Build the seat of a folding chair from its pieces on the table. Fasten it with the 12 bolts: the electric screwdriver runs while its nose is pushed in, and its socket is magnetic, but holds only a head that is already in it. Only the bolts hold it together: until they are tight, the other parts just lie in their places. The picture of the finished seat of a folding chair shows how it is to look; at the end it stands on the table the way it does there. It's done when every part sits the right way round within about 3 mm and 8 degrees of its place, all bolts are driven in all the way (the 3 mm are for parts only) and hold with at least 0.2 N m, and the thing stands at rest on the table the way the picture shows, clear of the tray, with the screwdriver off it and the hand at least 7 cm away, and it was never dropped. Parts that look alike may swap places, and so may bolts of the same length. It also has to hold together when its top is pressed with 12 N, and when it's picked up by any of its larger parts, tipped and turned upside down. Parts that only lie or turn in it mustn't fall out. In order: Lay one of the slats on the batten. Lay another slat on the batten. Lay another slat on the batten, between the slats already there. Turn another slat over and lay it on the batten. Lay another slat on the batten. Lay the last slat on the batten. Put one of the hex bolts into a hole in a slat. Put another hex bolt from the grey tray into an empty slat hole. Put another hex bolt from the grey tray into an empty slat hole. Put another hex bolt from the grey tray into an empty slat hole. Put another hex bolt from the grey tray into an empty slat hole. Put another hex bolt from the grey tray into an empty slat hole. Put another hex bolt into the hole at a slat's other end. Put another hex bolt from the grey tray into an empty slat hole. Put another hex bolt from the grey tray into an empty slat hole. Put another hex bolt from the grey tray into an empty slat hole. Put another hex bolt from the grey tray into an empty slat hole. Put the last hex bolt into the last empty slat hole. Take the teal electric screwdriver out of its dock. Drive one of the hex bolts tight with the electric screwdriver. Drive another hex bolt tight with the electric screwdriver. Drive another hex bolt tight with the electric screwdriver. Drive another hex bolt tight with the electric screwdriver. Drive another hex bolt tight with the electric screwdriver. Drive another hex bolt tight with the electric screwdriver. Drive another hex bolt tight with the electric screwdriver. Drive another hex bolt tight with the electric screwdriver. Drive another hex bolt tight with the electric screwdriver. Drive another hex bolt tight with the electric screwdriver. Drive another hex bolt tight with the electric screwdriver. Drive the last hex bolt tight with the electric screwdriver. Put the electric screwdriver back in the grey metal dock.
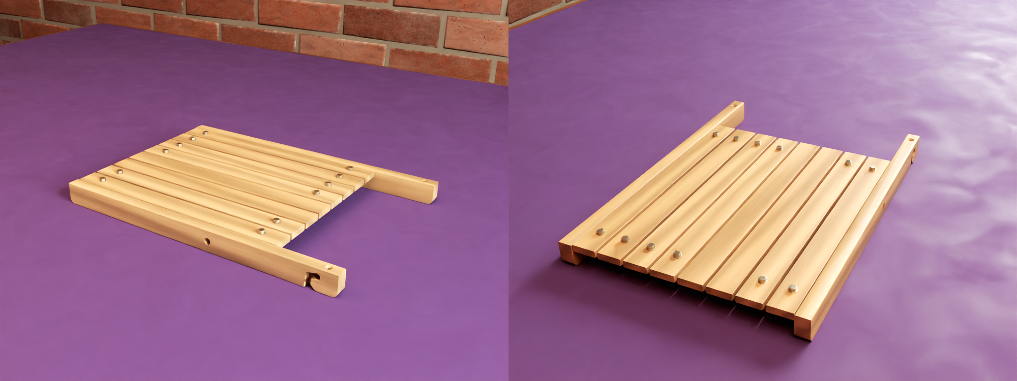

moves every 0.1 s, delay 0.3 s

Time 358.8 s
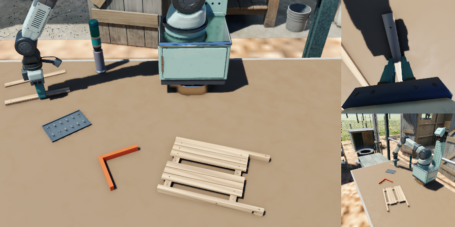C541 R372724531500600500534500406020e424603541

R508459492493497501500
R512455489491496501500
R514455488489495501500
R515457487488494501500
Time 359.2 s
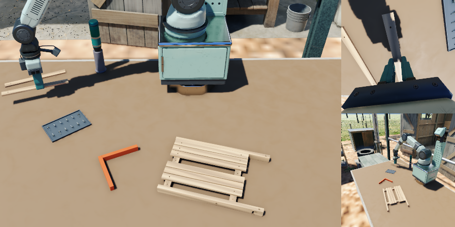C541 R374711529499600495536496407020e428592545

R517465483485493500500
R521473479481492500500
R525485476478491499500
R527493474476490499500
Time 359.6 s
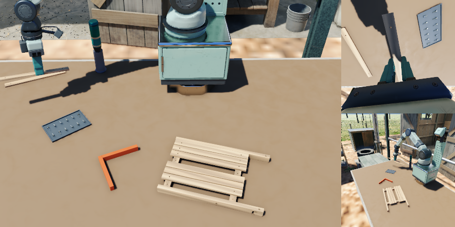C541 R379691524498598480543483411020e436577555

R528498473474489498500
R529500472473489497500e491539555
R530500471474489496500
R532498471473489495500
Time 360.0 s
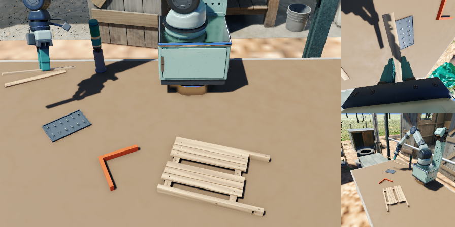C541 R390683514503587451554458427020e439576572

R530494472475490495500
R526491475478491495500
R519490481483492495500
R513492487488495496500
